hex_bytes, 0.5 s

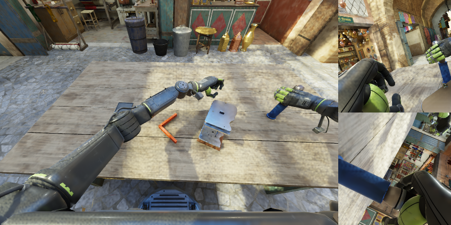R 606 433 479, 23 35 91, -97 4 23, 45, tips 15 16 125, 21 75 125, 4 76 125, -12 76 122, -28 77 109. L 260 412 485, 74 67 6, -55 66 -51, 7, tips 18 -31 106, 18 -63 108, 6 -43 74, -9 -40 66, -21 -39 60. Base. Head 0 50. Camera 562, 0 77 64, 100 0 0

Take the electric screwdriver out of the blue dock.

800800800800800800B488018588007FF7B380080179D80080079E8007FE79E800800800800800800800EC4800800800800800800800800800800800800800800800800800800800800
